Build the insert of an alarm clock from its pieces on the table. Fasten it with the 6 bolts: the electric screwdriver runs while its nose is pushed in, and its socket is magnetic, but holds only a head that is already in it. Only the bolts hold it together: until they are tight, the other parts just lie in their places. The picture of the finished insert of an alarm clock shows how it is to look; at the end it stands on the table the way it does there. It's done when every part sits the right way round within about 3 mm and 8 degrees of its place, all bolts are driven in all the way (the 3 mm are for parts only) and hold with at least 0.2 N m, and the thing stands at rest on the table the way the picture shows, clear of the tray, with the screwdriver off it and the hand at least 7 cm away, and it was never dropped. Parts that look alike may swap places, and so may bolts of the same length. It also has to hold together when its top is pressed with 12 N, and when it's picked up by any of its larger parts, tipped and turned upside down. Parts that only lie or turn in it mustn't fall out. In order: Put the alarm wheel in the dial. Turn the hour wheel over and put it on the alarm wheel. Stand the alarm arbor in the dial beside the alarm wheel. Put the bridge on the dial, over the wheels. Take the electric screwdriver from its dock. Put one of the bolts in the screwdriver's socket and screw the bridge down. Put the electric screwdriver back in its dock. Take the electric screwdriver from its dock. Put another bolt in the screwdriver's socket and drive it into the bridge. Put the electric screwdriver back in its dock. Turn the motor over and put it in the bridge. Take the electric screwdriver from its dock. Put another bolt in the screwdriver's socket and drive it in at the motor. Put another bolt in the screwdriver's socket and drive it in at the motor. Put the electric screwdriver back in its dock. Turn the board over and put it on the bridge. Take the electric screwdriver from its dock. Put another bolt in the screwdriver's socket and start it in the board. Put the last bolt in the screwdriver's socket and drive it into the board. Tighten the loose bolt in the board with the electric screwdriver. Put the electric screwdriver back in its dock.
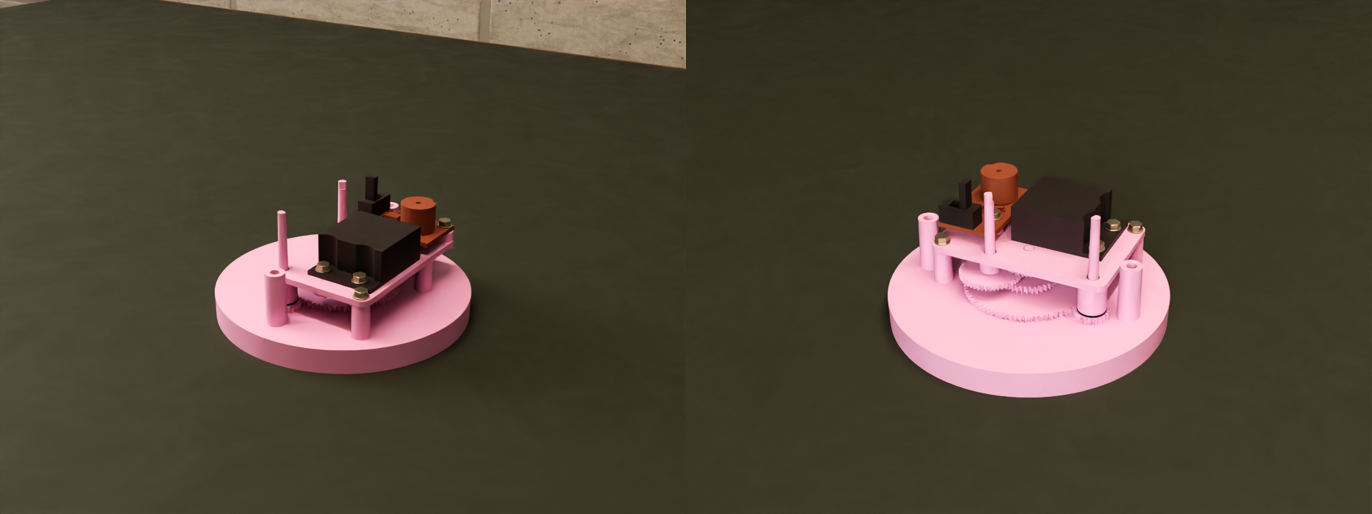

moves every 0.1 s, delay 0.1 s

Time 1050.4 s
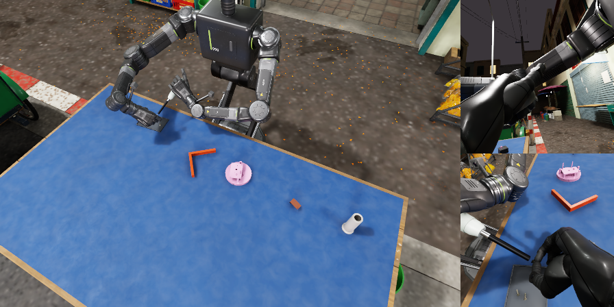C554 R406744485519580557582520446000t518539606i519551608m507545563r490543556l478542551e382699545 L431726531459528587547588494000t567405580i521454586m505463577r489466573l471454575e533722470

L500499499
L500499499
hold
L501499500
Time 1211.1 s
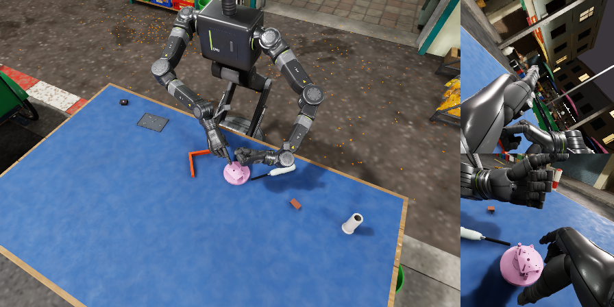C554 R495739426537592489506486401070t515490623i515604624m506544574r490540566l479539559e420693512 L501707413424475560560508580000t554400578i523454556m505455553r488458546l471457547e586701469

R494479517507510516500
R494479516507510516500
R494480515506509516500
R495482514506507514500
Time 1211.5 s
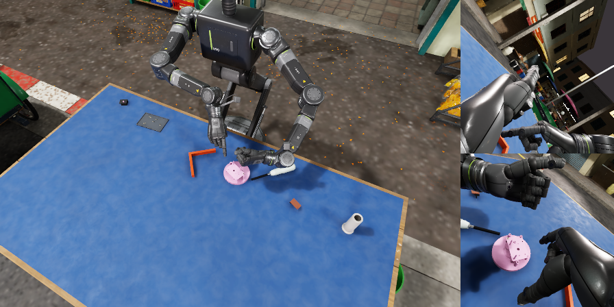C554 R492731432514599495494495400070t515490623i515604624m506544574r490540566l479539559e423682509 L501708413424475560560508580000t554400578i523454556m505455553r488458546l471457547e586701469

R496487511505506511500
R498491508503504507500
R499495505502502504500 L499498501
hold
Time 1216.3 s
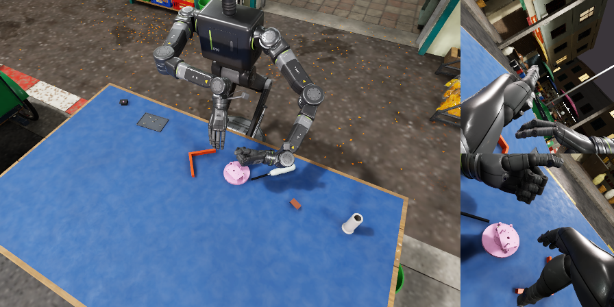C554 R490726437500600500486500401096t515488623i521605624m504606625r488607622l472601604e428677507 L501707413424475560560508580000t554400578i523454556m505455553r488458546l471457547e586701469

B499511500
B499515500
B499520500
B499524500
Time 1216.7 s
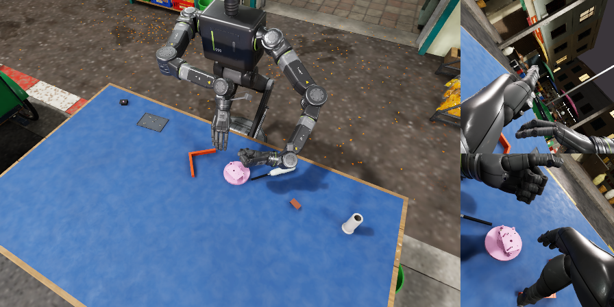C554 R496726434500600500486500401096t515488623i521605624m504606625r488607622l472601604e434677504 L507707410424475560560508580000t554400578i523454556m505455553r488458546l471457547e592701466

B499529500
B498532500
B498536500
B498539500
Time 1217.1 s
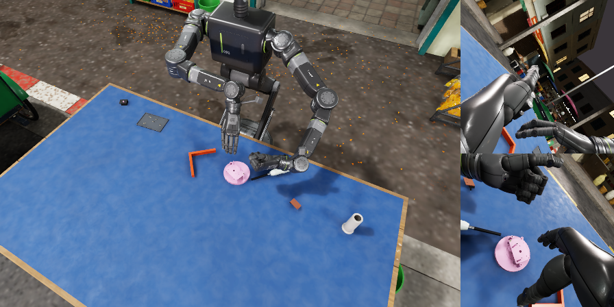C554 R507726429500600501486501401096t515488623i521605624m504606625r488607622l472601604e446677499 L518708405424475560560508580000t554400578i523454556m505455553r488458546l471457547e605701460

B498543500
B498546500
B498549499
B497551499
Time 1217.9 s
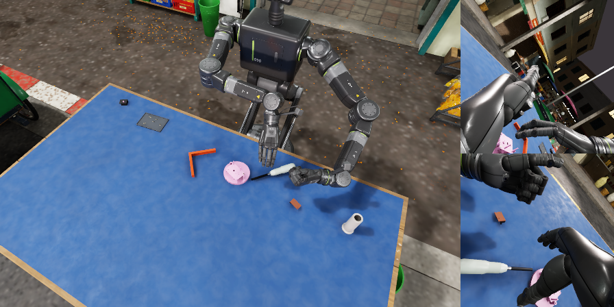C554 R546726410500600500486500401096t515488623i521605624m504606625r488607622l472601604e487677480 L557707387424475560560508580000t554400578i523454556m505455553r488458546l471457547e645701441

B497560500
B497561500
B497561500
B497561500
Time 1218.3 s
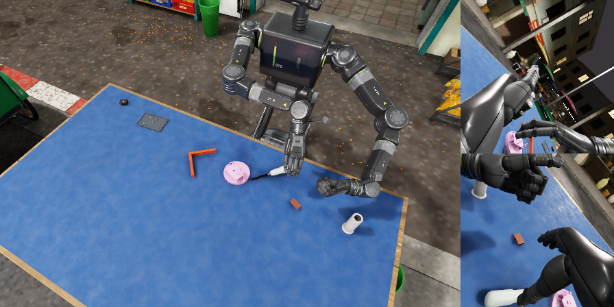C554 R574726398500600500486500401096t515488623i521605624m504606625r488607622l472601604e511677469 L585708374424475560560508580000t554400578i523454556m505455553r488458546l471457547e670701430

B497562499
B497561499
B497561500
B497559500
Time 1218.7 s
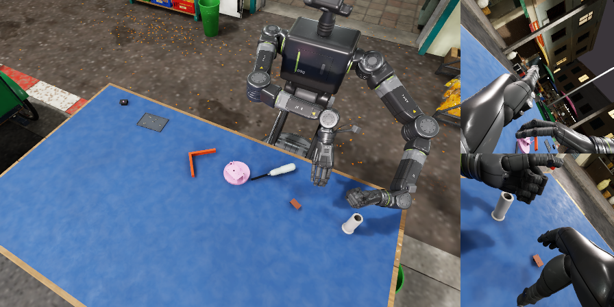C554 R595726387500600500486500401096t515488623i521605624m504606625r488607622l472601604e535677457 L606708364424475560560508580000t554400578i523454556m505455553r488458546l471457547e694701418

B497558500
B497557500
B497554500
B498551500
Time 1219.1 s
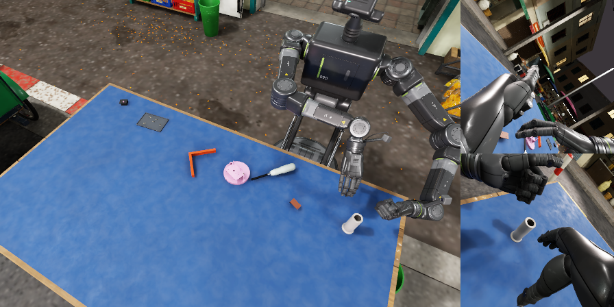C554 R618726377500600500486500401096t515488623i521605624m504606625r488607622l472601604e558677447 L629708353424475560560508580000t554400578i523454556m505455553r488458546l471457547e717701407

B498548500
B498547500
B498543499
B498540499
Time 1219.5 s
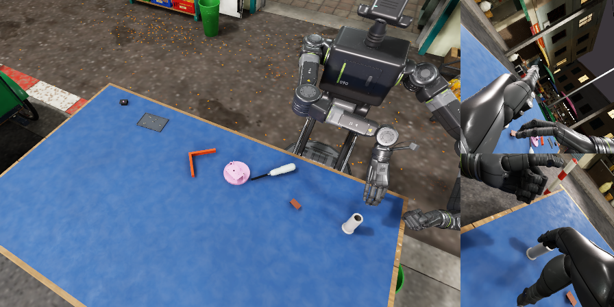C554 R637726368500600500486500401096t515488623i521605624m504606625r488607622l472601604e577677438 L648707344424475560560508580000t554400578i523454556m505455553r488458546l471457547e735701398

B498536500
B498532500
B499529500
B499525500
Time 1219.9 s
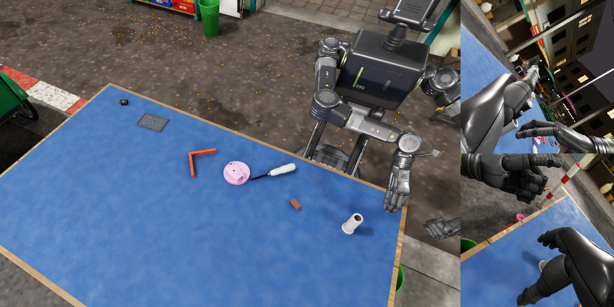C554 R651726361500600500486500401096t515488623i521605624m504606625r488607622l472601604e590677432 L662708337424475560560508580000t554400578i523454556m505455553r488458546l471457547e749701392

B499521500
B499516500
B499512500
B500507500
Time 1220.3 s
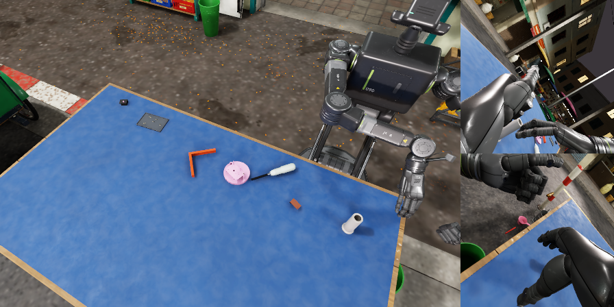C554 R659726357500600501486501401096t515488623i521605624m504606625r488607622l472601604e597677428 L670708333424475560560508580000t554400578i523454556m505455553r488458546l471457547e756701389

B500503500
hold
hold
hold
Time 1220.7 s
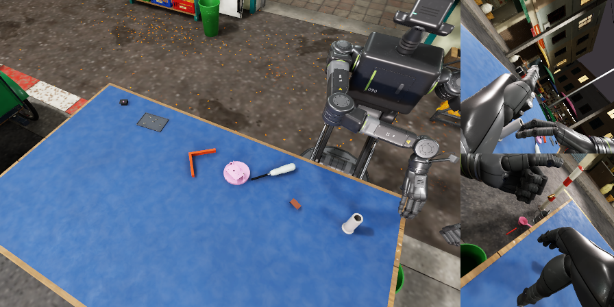C554 R660726357500600500486500401096t515488623i521605624m504606625r488607622l472601604e597677428 L671707333424475560560508580000t554400578i523454556m505455553r488458546l471457547e756701389

hold
hold
hold
hold
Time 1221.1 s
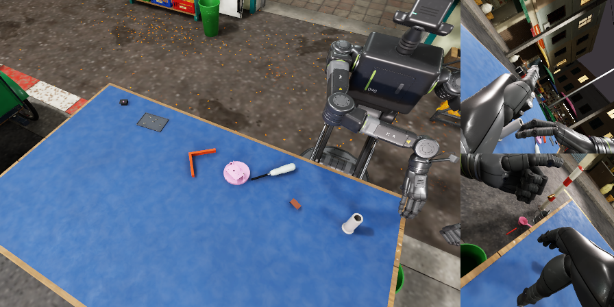C554 R660726357500600500486500401096t515488623i521605624m504606625r488607622l472601604e598677428 L671707333424475560560508580000t554400578i523454556m505455553r488458546l471457547e756701389

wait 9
R498499502t500509501i500492501m500496500r500496500l500496502
R493500505500499500500t500514501i500486501m500490500r500490500l500491504
R486501509500498500500t500515501i500485501m500488500r500488500l500489505
R476503514500497500500t499513500i500487500m500488500r500488500l500491503
R468504519500496500500t499506500i500494500m500488500r500488500l500495501
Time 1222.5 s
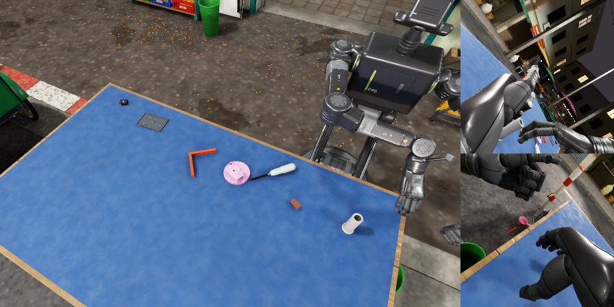C554 R656727359500600500488500401075t516502624i521590625m504595625r488596622l473590609e591678430 L671708333424475560560508580000t554400578i523454556m505455553r488458546l471457547e756701389

R461506522500495500500t500506500i500495500m500490500r500490500l500497500e458503518
R459506524500495499500m500495500r500495500
R457506525500495500500m500501500r500497500
R458506526500495500500t500510500i500495500m500499500
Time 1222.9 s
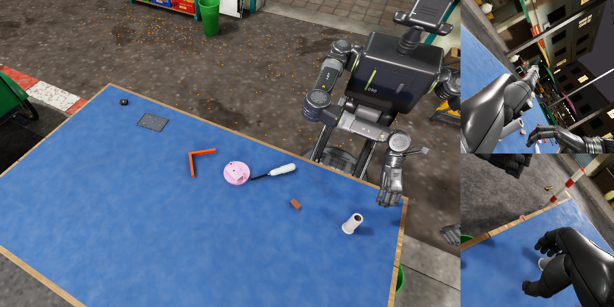C554 R640730368500600500495500400060t515509624i521584625m504585625r488585622l473586609e572680440 L671707333424475560560508580000t554400578i523454556m505455553r488458546l471457547e756701389

R458505525500495500500t500516499i500491500m500496500e461501530
R457505525501494500500t500499500i501500500m500497500
R457504525501494500500i500504500m500499500
R457504526500495500500
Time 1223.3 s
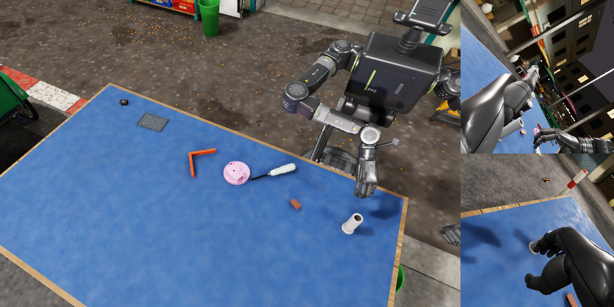C554 R620732380500600500504500400053t515514624i521581625m504583625r488584622l473586609e556681454 L671707333424475560560508580000t554400578i523454556m505455553r488458546l471457547e756701389

R457505526500495500500i500502500e469498541
R456506527500495500500
R457505526500495500500
R456506526501494500500
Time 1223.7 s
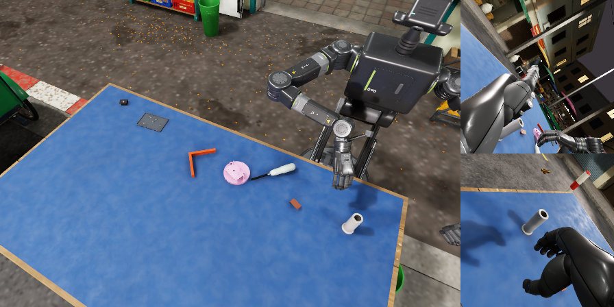C554 R605735389500600499510499401057t515511624i521583625m504583625r488584622l473586609e544681473 L671707333424475560560508580000t554400578i523454556m505455553r488458546l471457547e756701389

R457507525501494500500
R457507525500495500500e486496545
R458505525500495500500
R459503524500495500500
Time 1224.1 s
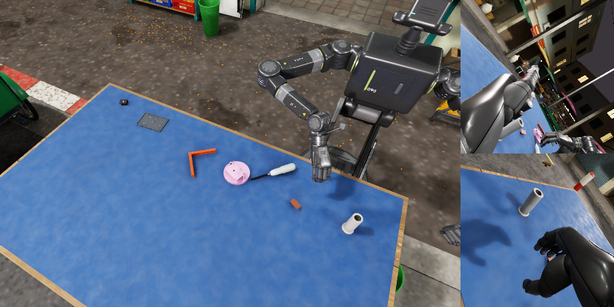C554 R587738400500600499518500402057t515511624i521583625m504583625r488584622l473586609e538680492 L671707333424475560560508580000t554400578i523454556m505455553r488458546l471457547e756701389

R458505524500495500500
R457505524500495500500
R458506523500495500500
R463508521500495500500
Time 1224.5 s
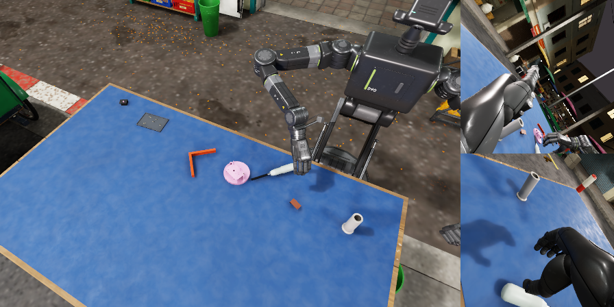C554 R569740410500600499525499403057t515511624i521583625m504583625r488584622l473586609e536679508 L671707333424475560560508580000t554400578i523454556m505455553r488458546l471457547e756701389

R474514516
R486518510500498500500
R496518504
R500514501
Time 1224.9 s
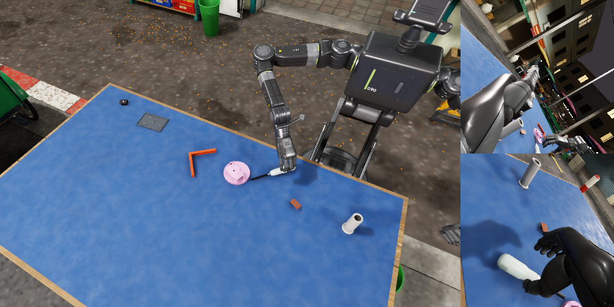C554 R559746416500600499529499404057t515511624i521583625m504583625r488584622l473586609e537681513 L671707333424475560560508580000t554400578i523454556m505455553r488458546l471457547e756701389

R501507500
hold
hold
hold
hold
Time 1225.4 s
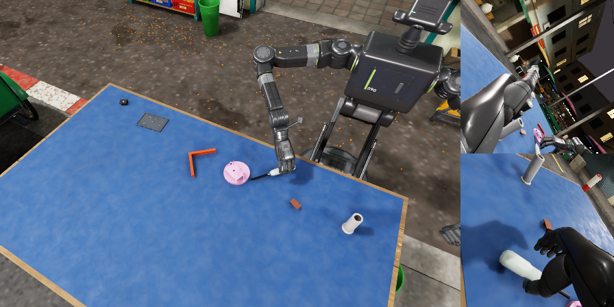C554 R559749415500600499530499404057t515511624i521583625m504583625r488584622l473586609e537681512 L671707333424475560560508580000t554400578i523454556m505455553r488458546l471457547e756701389

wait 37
R500500501
R500505502
R499512502
R499515502e500502496
R500514501
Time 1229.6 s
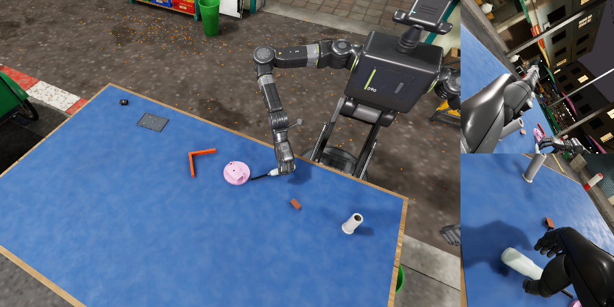C554 R559754416500600500530500404057t515511624i521583625m504583625r488584622l473586609e537682512 L671707333424475560560508580000t554400578i523454556m505455553r488458546l471457547e756701389

R500512501500500500500
R500512501
R500511501
R501510501
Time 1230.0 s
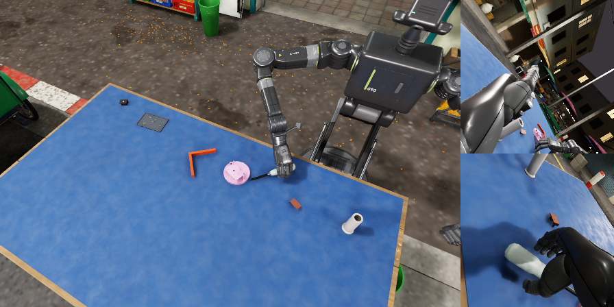C554 R559759416500600500530500404057t515511624i521583625m504583625r488584622l473586609e537684510 L671707333424475560560508580000t554400578i523454556m505455553r488458546l471457547e756701389

R501505501
R501501500
hold
hold
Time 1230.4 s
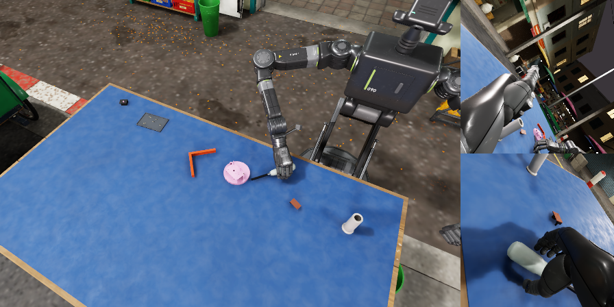C554 R559761416500600500530500404057t515511624i521583625m504583625r488584622l473586609e537685510 L671707333424475560560508580000t554400578i523454556m505455553r488458546l471457547e756701389

Rt500503500i500498500m500498500r500498500l500498500
Rt500505500i500495500m500495500r500495500l500496500
Rt500505500l500496500
Rt500504500i500495500m500495500r500495500l500496500
Rt500504500i500495500m500495500r500495500l500496500
Rt500504500i500495500m500495500r500495500l500496500
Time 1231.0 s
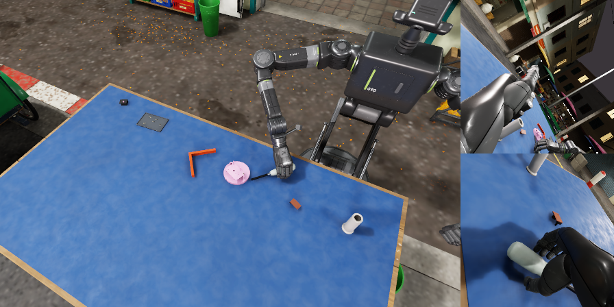C554 R559761416500600500530500404046t515516624i521577625m504577625r488578622l473580609e537685510 L671707333424475560560508580000t554400578i523454556m505455553r488458546l471457547e756701389

Rt500504500i500495500m500495500r500495500l500496500
Rt500504500i500495500m500495500r500495500l500496500
Rt500504500i500495500m500495500r500495500l500496500
Rt500504500i500495500m500495500r500495500l500496500
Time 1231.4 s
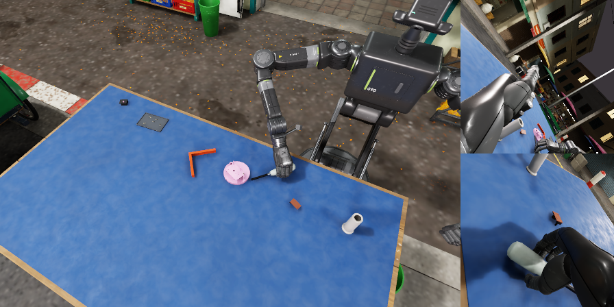C554 R559761416500600500530500404035t515521624i521571625m504571625r488572622l473575609e537685510 L671707333424475560560508580000t554400578i523454556m505455553r488458546l471457547e756701389

Rt500504500i500495500m500495500r500495500l500496500
Rt499499500i500499500m500495500r500495500l500495500
Rt500501500i500498500m500499500r500494500l500494500
Rt501514497i500492498m500497499l500493500
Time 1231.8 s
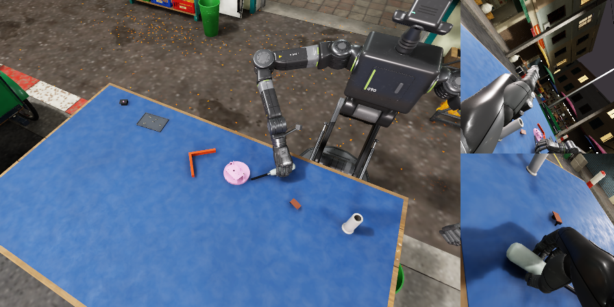C554 R559761416500600500530500404031t515521625i521568626m504566626r488566622l472570609e537685510 L671707333424475560560508580000t554400578i523454556m505455553r488458546l471457547e756701389

Rt502529491i499486495m500494497r500497499
R500499502t504539485i499481493m500491496r500494498
Rt504537485
Rt503536486i500479493m501490496l500499500
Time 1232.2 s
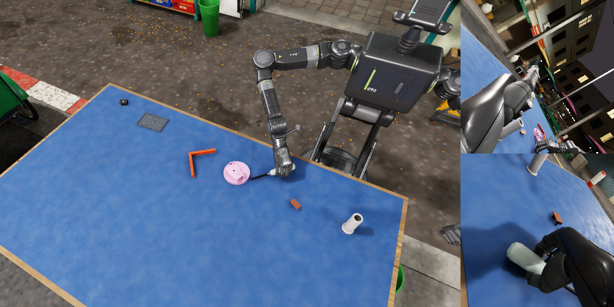C554 R559761416500600500530500405027t516525624i521567625m504566625r487565622l472564609e537685510 L671707333424475560560508580000t554400578i523454556m505455553r488458546l471457547e756701389

hold
hold
hold
R501497501
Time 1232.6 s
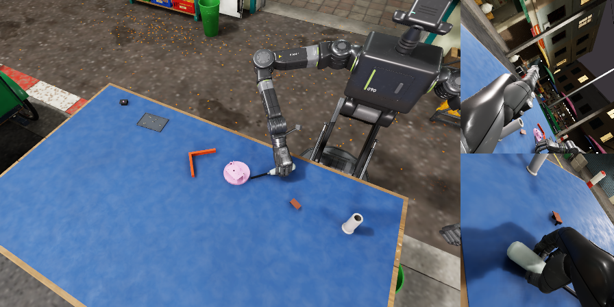C554 R559761416500600500530500404027t517525624i522567625m504566625r487564622l472563609e537685510 L671707333424475560560508580000t554400578i523454556m505455553r488458546l471457547e756701389

R501494501
R501491501
R500488500
R500485500t501536486
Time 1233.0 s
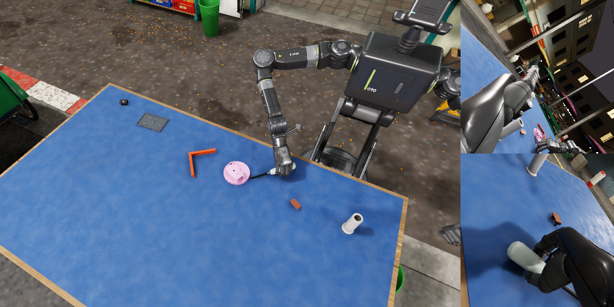C554 R559759416500600500530500404027t517524624i522567625m504566625r487564622l472563609e537684511 L671707333424475560560508580000t554400578i523454556m505455553r488458546l471457547e756701389

R500482500r501494498
R500479501
R500475501m500491497
R500472501
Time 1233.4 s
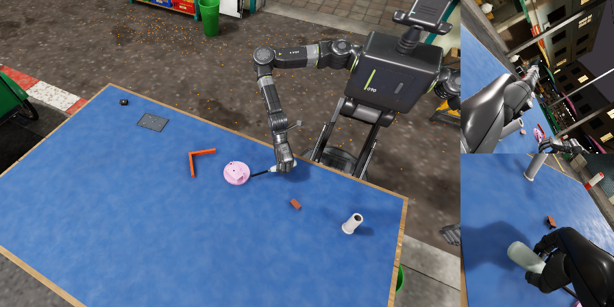C554 R559752416500600500530500404027t516524624i522567625m504565625r488564622l472563609e537681512 L671707333424475560560508580000t554400578i523454556m505455553r488458546l471457547e756701389

R500471501
R500470501
R501470501
R501470500
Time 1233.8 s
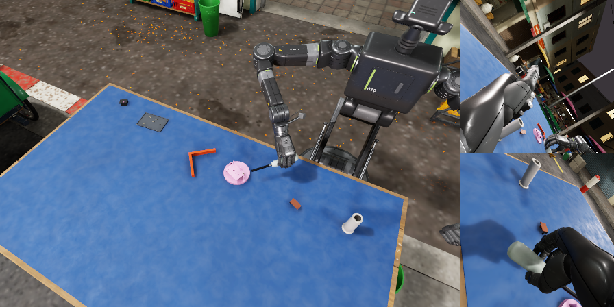C554 R559740416500600500530500404027t516524624i522567625m504565625r488564622l472563609e537678514 L671707333424475560560508580000t554400578i523454556m505455553r488458546l471457547e756701389

R501471501e499490501
R501473502
R501477502
R500482501
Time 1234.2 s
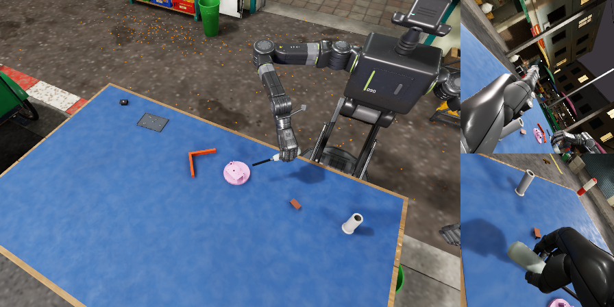C554 R559729416500600500530500404027t516524624i522567625m504565625r488564622l472563609e536675515 L671708333424475560560508580000t554400578i523454556m505455553r488458546l471457547e757702389

R500490501
hold
hold
Rt500536486
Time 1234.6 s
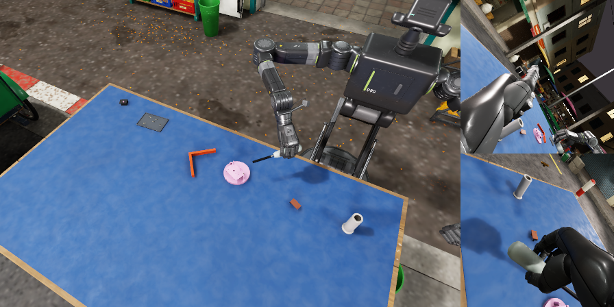C554 R559726416500600500530500404027t516524624i522567625m504565625r488564622l472563609e536675515 L671707333424475560560508580000t554400578i523454556m505455553r488458546l471457547e756702389

Ri498480494
hold
hold
hold
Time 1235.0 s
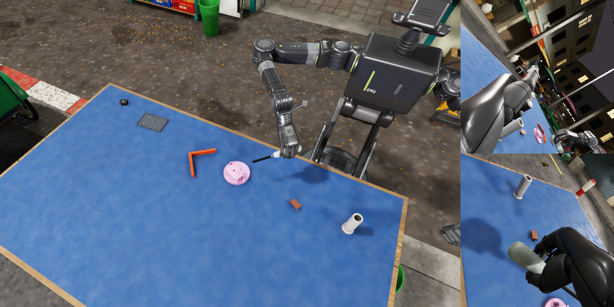C554 R559726416500600500530500404027t516525624i521567626m504566625r488564622l472563609e536675515 L671707333424475560560508580000t554400578i523454556m505455553r488458546l471457547e757702389

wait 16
Rr501493497
hold
Rt500536486
Rr500494498
Rr500495498
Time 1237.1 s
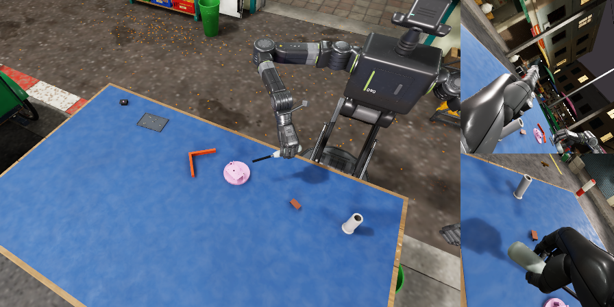C554 R559726416500600500530500404027t516524624i520567626m504565625r488564621l472563609e536675515 L671707333424475560560508580000t554400578i523454556m505455553r488458546l471457547e757702389

hold
Ri500480493r501494498
hold
hold
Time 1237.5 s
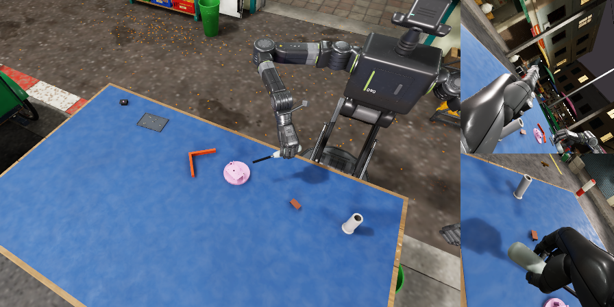C554 R559726416500600500530500404027t515525624i521567626m504566625r488565622l472563609e536675515 L671707333424475560560508580000t554400578i523454556m505455553r488458546l471457547e757702389

hold
hold
hold
hold
hold
hold
hold
hold
hold
Rt501536486
hold
hold
hold
Rt502536486
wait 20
R502497500t503536486
R504495497499501498500
R507492492498503495500
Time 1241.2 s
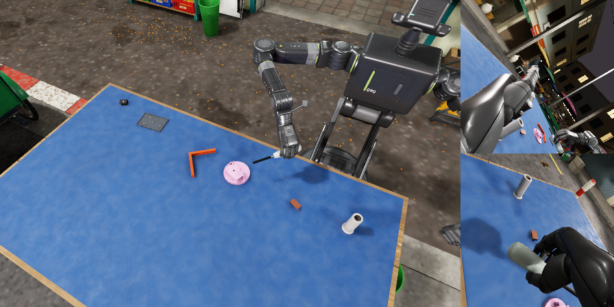C554 R560726416500600500529500404027t516524624i522567625m504566625r488565622l472563609e536675515 L671707333424475560560508580000t554400578i523454556m505455553r488458546l471457547e757702389

R510490486497506492500
R513487482496508489500t502536486
R516484479495510486500
R518483479494510485500
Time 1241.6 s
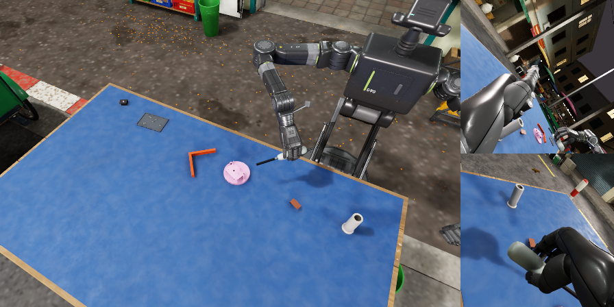C554 R565722409513599494520492402027t516524624i522567625m504565625r488564622l472563609e536675511 L671707333424475560560508580000t554400578i523454556m505455553r488458546l471457547e757702389

R519482479494510485500
R518482479494511486500
R518483479494511486500e501498489
R519485479494510485500
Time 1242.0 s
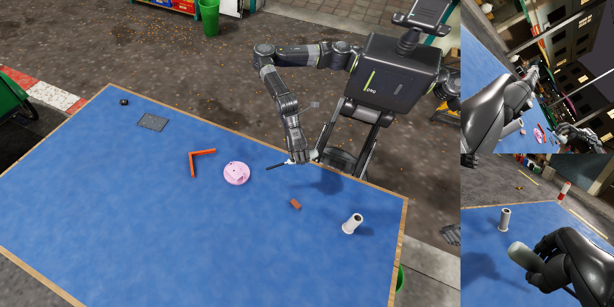C554 R573715399533593483502481402027t516524624i522567625m504565625r488564622l472563609e536676507 L671707333424475560560508580000t554400578i523454556m505455553r488458546l471457547e756701389

R519486478494510485500
R520488478494511485500
R519485478494511485500
R519484479494510485500
